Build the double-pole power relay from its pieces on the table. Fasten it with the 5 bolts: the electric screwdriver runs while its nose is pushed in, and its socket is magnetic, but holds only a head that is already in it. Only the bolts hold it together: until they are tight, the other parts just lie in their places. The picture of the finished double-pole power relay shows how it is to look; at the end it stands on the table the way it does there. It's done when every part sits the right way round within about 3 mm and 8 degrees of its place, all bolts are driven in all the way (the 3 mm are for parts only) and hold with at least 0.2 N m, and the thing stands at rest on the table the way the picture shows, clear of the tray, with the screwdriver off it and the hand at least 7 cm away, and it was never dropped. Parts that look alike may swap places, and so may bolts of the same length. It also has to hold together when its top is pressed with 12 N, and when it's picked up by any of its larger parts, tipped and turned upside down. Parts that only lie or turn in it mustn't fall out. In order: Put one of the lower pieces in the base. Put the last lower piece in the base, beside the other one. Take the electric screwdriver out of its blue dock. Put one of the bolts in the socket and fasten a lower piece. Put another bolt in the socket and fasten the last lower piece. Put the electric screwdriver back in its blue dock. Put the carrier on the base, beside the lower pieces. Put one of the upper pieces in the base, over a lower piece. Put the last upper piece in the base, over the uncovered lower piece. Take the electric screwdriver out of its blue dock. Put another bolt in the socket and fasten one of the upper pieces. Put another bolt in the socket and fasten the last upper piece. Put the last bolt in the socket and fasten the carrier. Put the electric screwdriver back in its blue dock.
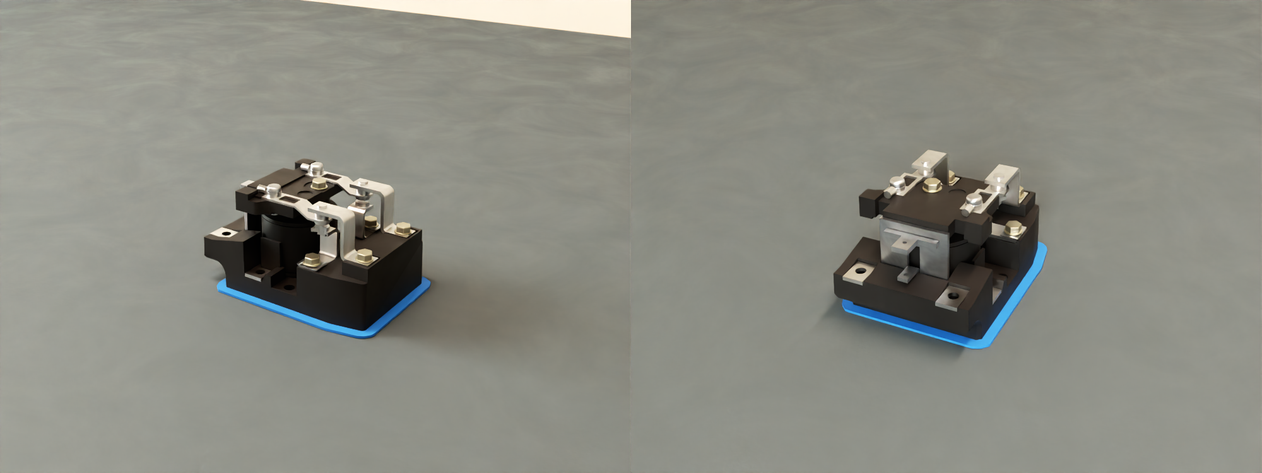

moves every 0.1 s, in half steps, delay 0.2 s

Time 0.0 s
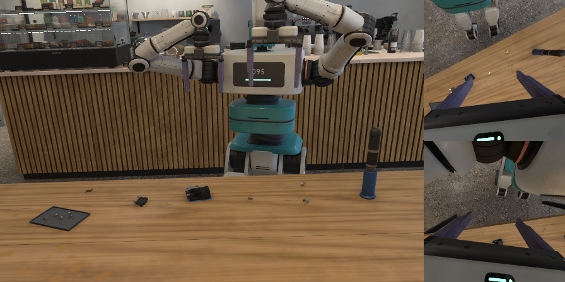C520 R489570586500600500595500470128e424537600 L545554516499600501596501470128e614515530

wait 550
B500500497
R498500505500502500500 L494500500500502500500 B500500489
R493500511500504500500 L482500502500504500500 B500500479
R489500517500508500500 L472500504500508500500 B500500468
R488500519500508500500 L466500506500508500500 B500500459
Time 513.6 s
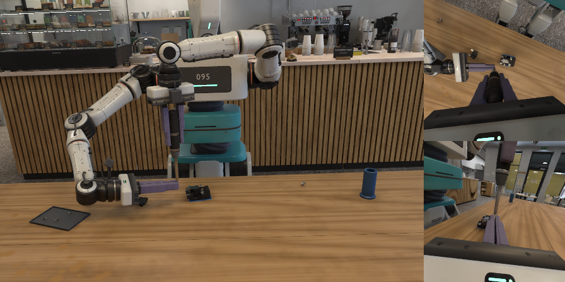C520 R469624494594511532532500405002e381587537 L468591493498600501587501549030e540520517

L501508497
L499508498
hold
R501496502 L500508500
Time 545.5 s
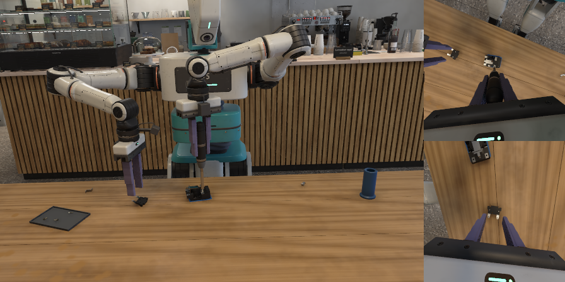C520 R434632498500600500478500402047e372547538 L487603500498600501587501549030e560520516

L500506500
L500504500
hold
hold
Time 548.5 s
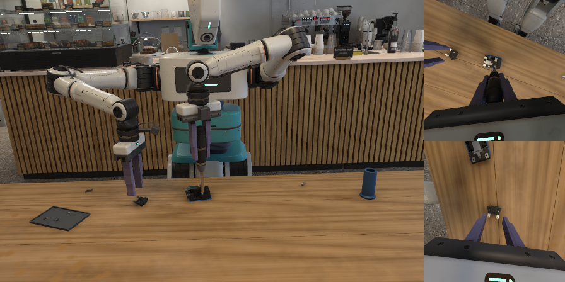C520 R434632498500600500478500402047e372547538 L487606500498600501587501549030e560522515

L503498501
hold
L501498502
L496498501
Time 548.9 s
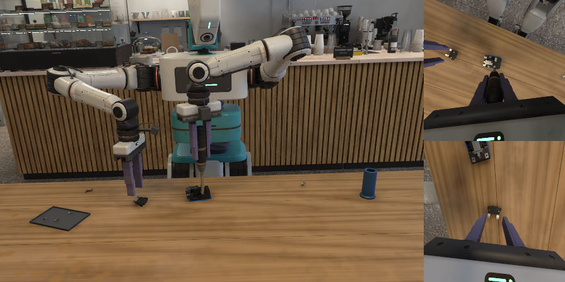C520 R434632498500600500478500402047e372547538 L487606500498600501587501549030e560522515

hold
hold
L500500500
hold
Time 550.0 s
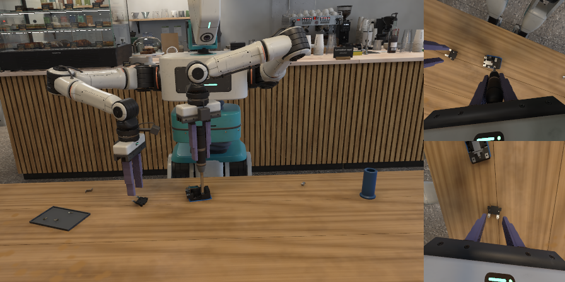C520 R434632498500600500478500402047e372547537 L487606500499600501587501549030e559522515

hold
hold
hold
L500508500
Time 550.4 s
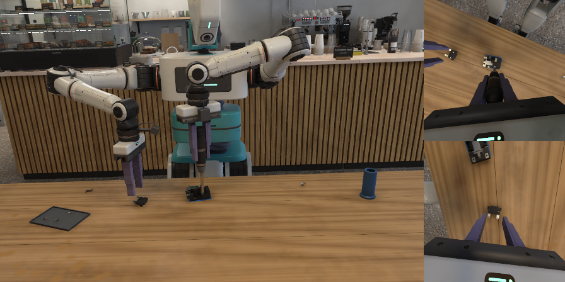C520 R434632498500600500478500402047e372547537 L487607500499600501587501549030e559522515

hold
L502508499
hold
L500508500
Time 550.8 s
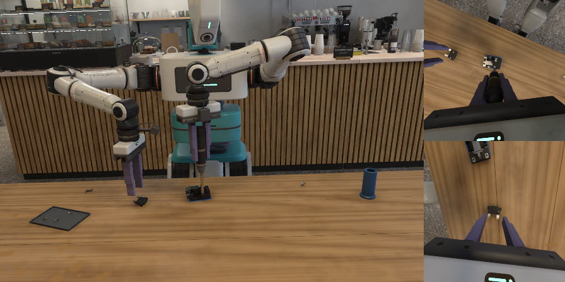C520 R434632498500600500478500402047e372547537 L487607500499600501587501549030e559522515

hold
L500508500
hold
L502508499
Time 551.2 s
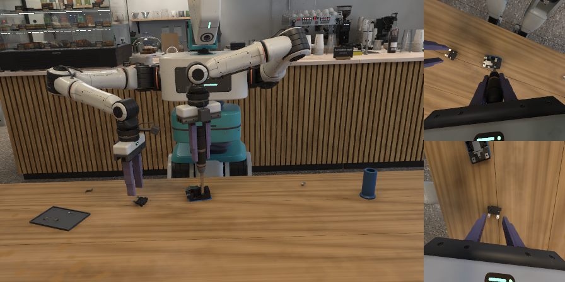C520 R434632498500600500478500402047e372547537 L487607500499600501587501549030e559522515

hold
hold
L500508500
hold
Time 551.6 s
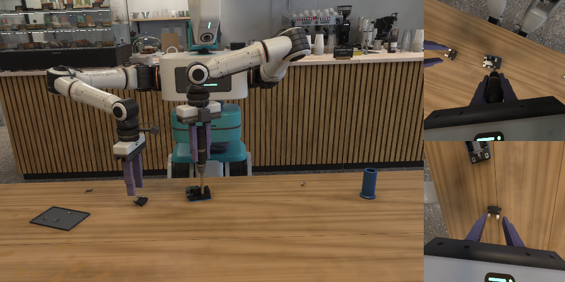C520 R434631498500600500478500402047e372547538 L487607500498600501587501549030e560523515

L500508500
L500508500
L500510500
hold
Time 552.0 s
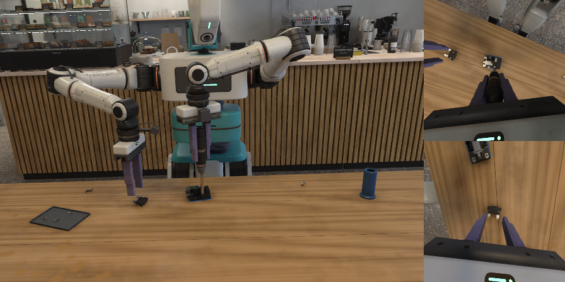C520 R434631498500600500478500402047e372547538 L487607500498600501587501549030e559523515

hold
hold
hold
hold
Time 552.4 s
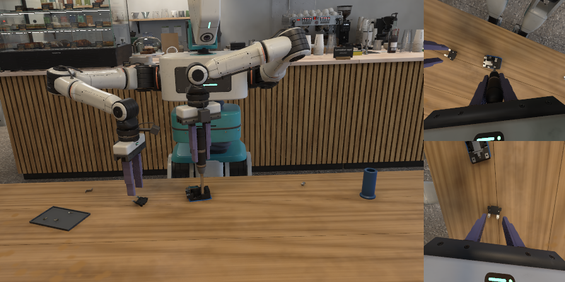C520 R434631498500600500478500402047e372547538 L487607500499600501587501549030e559523515

hold
hold
L500508500
hold
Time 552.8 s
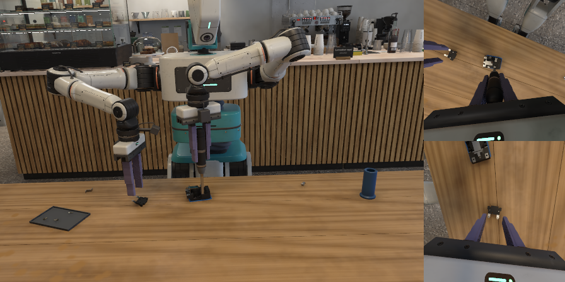C520 R434631498500600500478500402047e372547538 L487607500499600501587501549030e559523515

hold
L502508499
hold
hold
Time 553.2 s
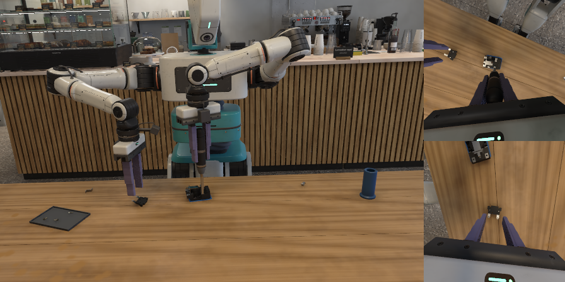C520 R434631498500600500478500402047e372547538 L487607500499600501587501549030e559523515

hold
hold
hold
hold
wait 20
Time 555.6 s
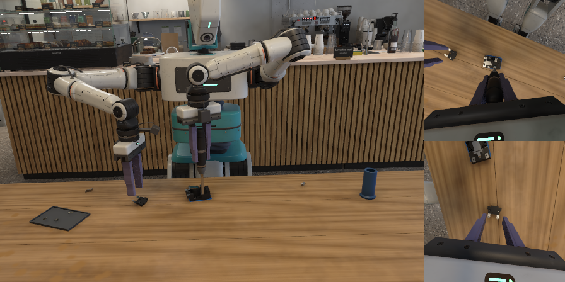C520 R434631498500600500478500402047e372547538 L487608500498600501587501549030e559523515

hold
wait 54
L500502500
L500498500
L502498499500494500500
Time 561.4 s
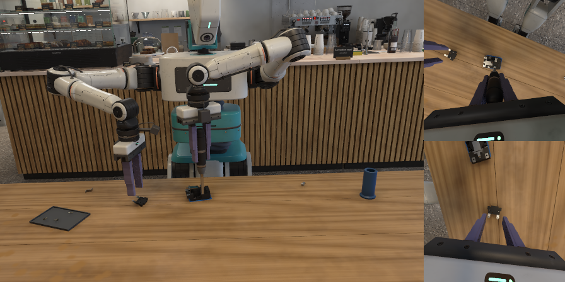C520 R434631498500600500478500402047e372547538 L487608500498600501587501549030e559523515

L502500499500490500500
L501498502500492500500
L501494502500494500500
L500488500
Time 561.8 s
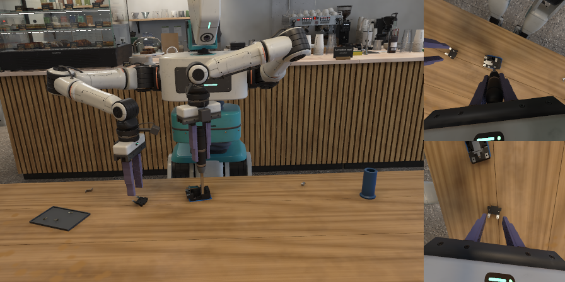C520 R434632498500600500478500402047e372547538 L487607500498600501585501552030e560522515

L499484498
L500488500
hold
L500498500
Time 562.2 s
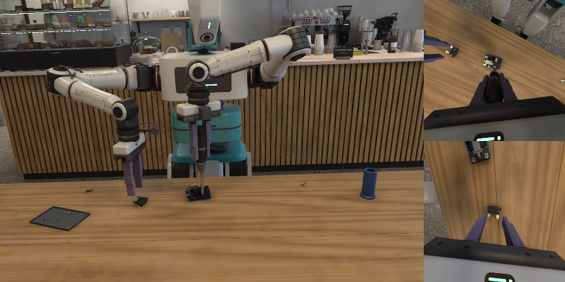C520 R434631498500600500478500402047e372547538 L487605500498600501584501554030e560522515

hold
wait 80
L500496500
L500486500
L504474499
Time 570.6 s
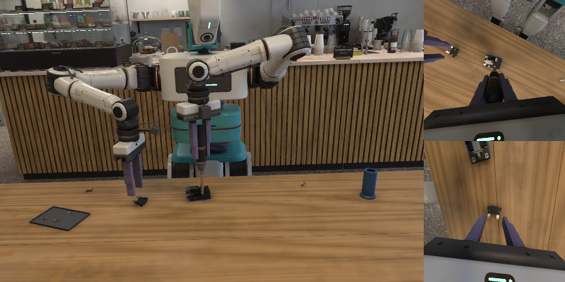C520 R434632498500600500478500402047e372547538 L487605500498600501584501554030e560521515

L517464494
L536460489e533482516
L566468483
L589480477499502498500
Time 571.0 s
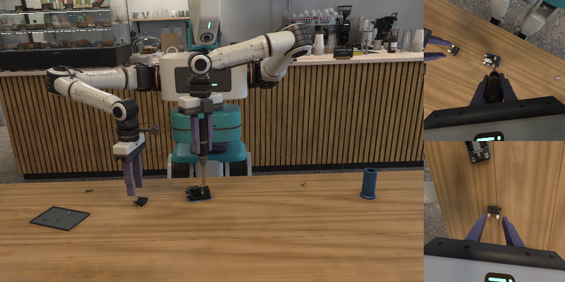C520 R434632498500600500478500402047e372547538 L490599499498600501584501554030e562520517

L596488472
L594490471e573506527
L594488471500502500500
L594484473
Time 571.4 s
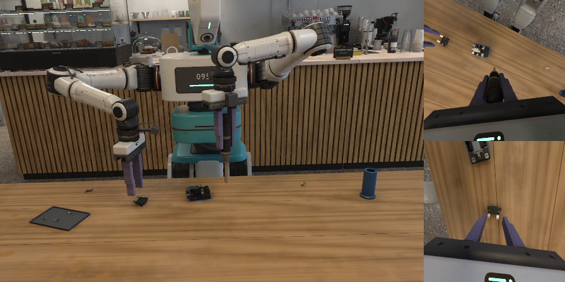C520 R434632498500600500478500402047e372547538 L509595494498600500584501553030e577520521

L596486477
L595486479e555508536
L596486483499502498500
L597484487
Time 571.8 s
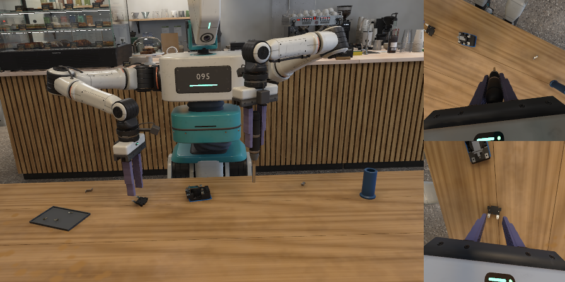C520 R434632498500600500478500402047e372547538 L530592488497600500585502553030e593523528

L600486494
L599488499501502497500e546516545
L599486503
L598484508
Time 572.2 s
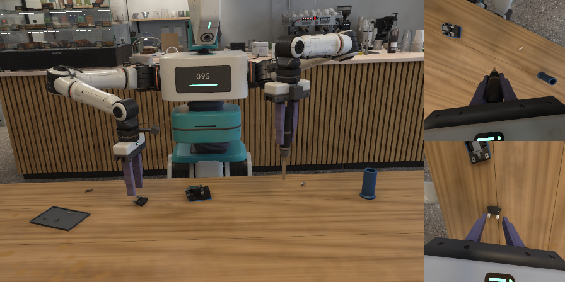C520 R434632498500600500478500402047e372547538 L553590486498600500586502552030e605526538

L600484512
L598486512500502500500e534518549
L596486515
L597486517
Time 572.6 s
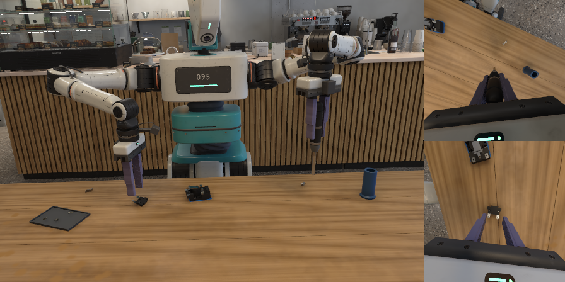C520 R434632498500600500478500402047e372547538 L575587488498600500586502551030e615531548

L600486520499502498500
L599484522
L599486522
L597490521501502497500e513514531
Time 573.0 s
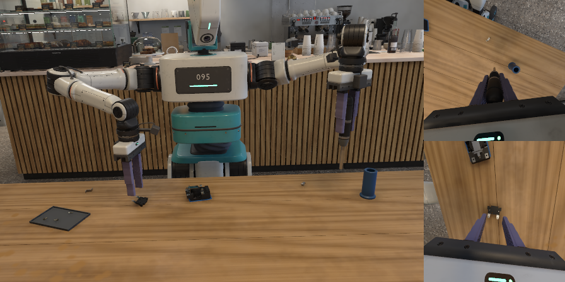C520 R434632498500600500478500402047e372547538 L597584492498600500587502549030e621537559

L585502519
L569518516
L539544509
L511564502
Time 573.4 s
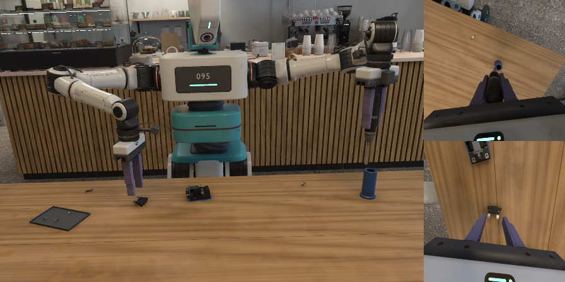C520 R434632498500600500478500402047e372547538 L617584496498600501587502549030e625541566

R500500500 L499568498
L497564499
L498552501
L500538500
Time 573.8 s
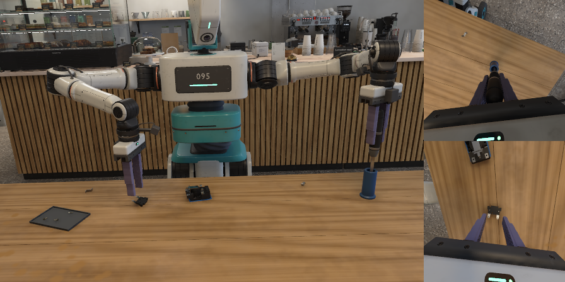C520 R434632498500600500478500402047e372547538 L621598497499600501587501549030e626546569

L497530499
L497528499
L500526500
L501520502
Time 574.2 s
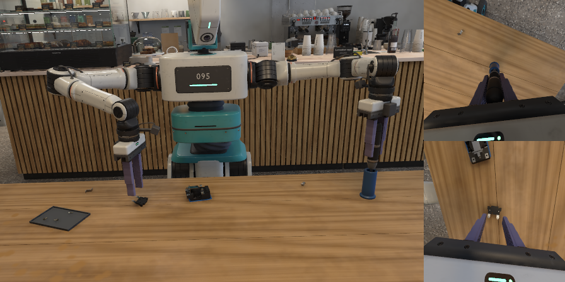C520 R434632498500600500478500402047e372547537 L620607497499600501587501549030e627549571

L500512500
hold
L501502497498500501500
hold
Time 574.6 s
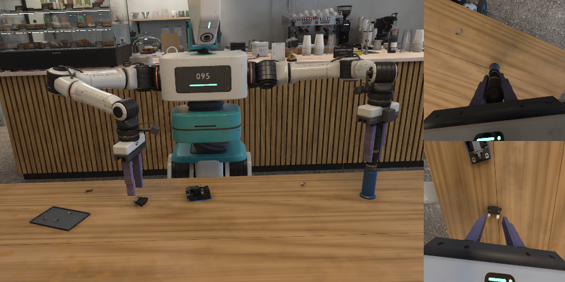C520 R434632498500600500478500402047e372547537 L620611497499600501587501549030e627550571

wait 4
L501504496498500501519
hold
hold
hold
L501504497
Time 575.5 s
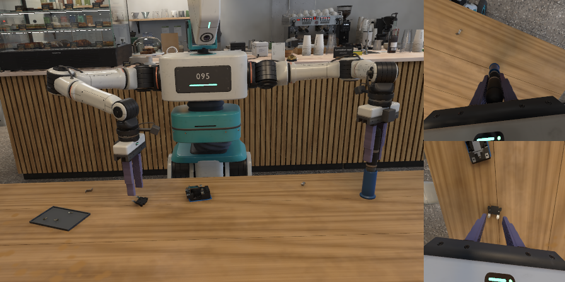C520 R434632498500600500478500402047e372547537 L620611497498600501587501549030e627550571

hold
L500496500
L500486500
L501472502
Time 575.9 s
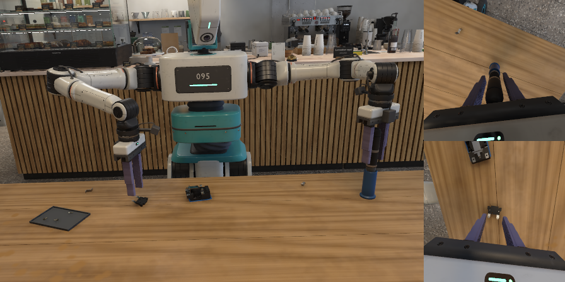C520 R434632498500600500478500402047e372547537 L620611497498600500587501548049e627550571

L501452502
L500434500
L501420502e496474489
L501414502
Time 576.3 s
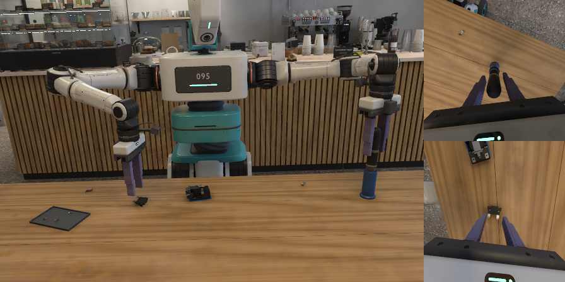C520 R434632498500600500478500402047e372547537 L621603497498600500587502549049e627549571

L501420502
L498432501
L498452501
L498470501
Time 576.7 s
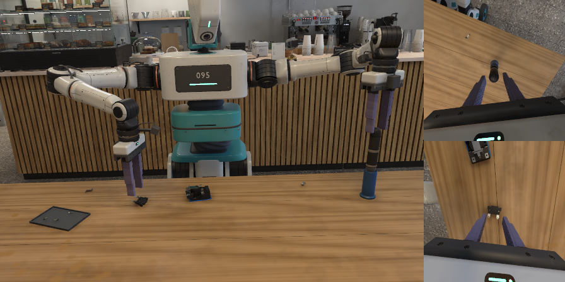C520 R434632498500600500478500402047e372546537 L621585498498600500587502549049e626544568

L500488500
hold
L500500500
hold
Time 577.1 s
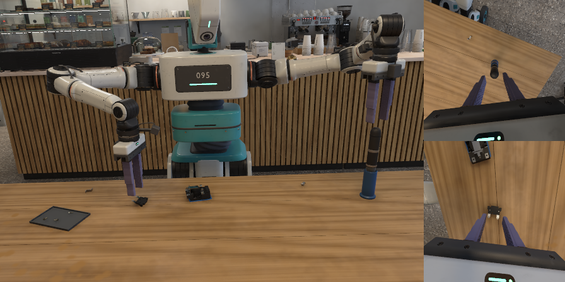C520 R434632498500600500478500402047e372546537 L620579498498600500587502548049e625541566

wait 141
R500502500
R499512503
R499522504
R499528504
R499528503
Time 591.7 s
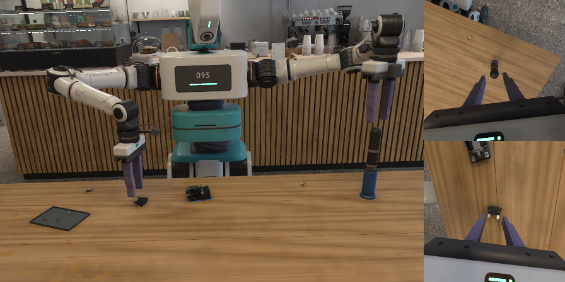C520 R434633498500600500478500402047e372547537 L620579498498600500587502548049e625541566

R499526503
R500522500
R499516498
R500510500
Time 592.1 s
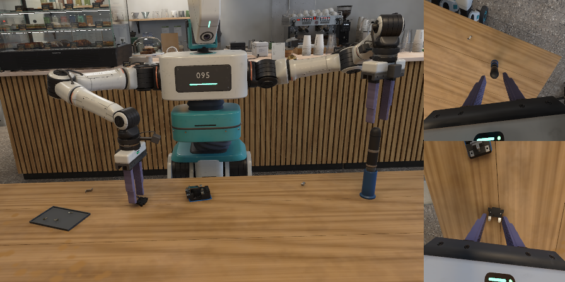C520 R434639499500600500478500402047e372549537 L620579498498600500587502548049e625541566

hold
hold
R500500500500500500494
hold
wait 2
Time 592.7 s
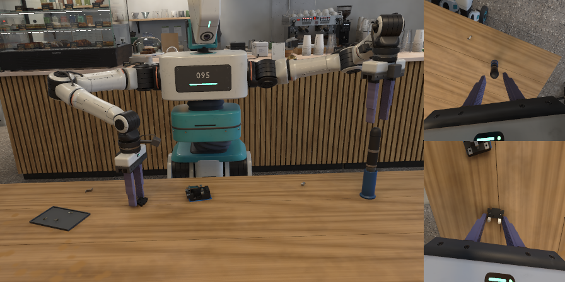C520 R434641499500600500478500402047e372551536 L620579498498600500587502548049e625541566

R500500500500500500494
hold
R500500500500500500494
hold
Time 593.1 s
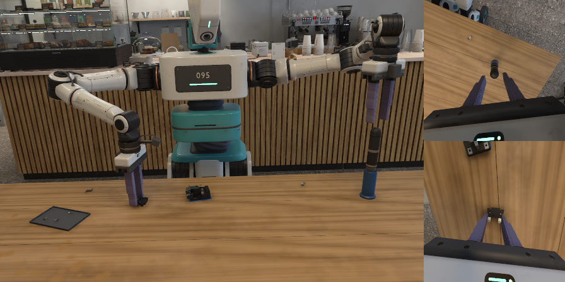C520 R434641499500600500478500402038e372551536 L620579498498600500587502548049e625541566

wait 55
L500500500500500500505
R500494500 L493494498501498502500
R502488499 L484486497503498503500
R505480496499500496500 L471474497505496507500
R509472495497502491500 L455462499507492513500e486466479
R518470491491508482500 L437452497512490517500e479444476
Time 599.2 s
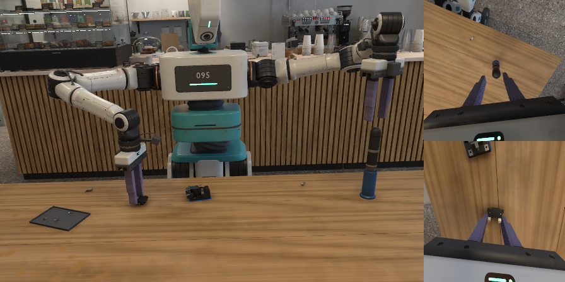C520 R434639498500600500478500402038e372550537 L618577497496600502587502550055e624540565

R528474488486512473500 L421442494516488522500e470434470
R534480484482514466500 L410446491517486524500e465436466
R538484482480514462500 L406452486518484526500e461448463
R541484483482514460500 L401458484520484527500
